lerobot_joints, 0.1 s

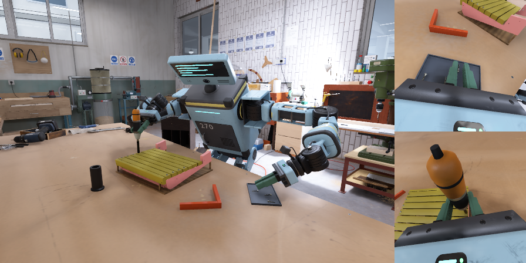R joints 105 32 -58 122 -148 95 61, 597 -113 934, 82 11 -56, 13 -99 0, 35. L joints 110 88 -92 90 -25 52 -91, 512 450 792, 46 -74 -50, -85 -53 -1, 13. Torso joints 266. Base. Camera 1240 719 1153, -78 -59 -22, -60 80 0
{"right_j1.pos": 105.2, "right_j2.pos": 31.9, "right_j3.pos": -57.5, "right_j4.pos": 122.3, "right_j5.pos": -148.3, "right_j6.pos": 94.9, "right_j7.pos": 60.6, "right_grip.pos": 31, "left_j1.pos": 109.7, "left_j2.pos": 88.5, "left_j3.pos": -92.0, "left_j4.pos": 90.4, "left_j5.pos": -24.7, "left_j6.pos": 52.1, "left_j7.pos": -90.7, "left_grip.pos": 12, "t1.pos": 265.8, "forward.pos": 0.0, "left.pos": 0.0, "turn_left.pos": 0.0}

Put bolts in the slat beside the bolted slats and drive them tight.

{"right_j1.pos": 104.9, "right_j2.pos": 31.7, "right_j3.pos": -57.7, "right_j4.pos": 121.9, "right_j5.pos": -148.2, "right_j6.pos": 95.3, "right_j7.pos": 61.0, "right_grip.pos": 0, "left_j1.pos": 109.7, "left_j2.pos": 88.4, "left_j3.pos": -92.0, "left_j4.pos": 90.4, "left_j5.pos": -24.7, "left_j6.pos": 52.1, "left_j7.pos": -90.6, "left_grip.pos": 12, "t1.pos": 265.7, "forward.pos": 0.0, "left.pos": 0.0, "turn_left.pos": 0.0}
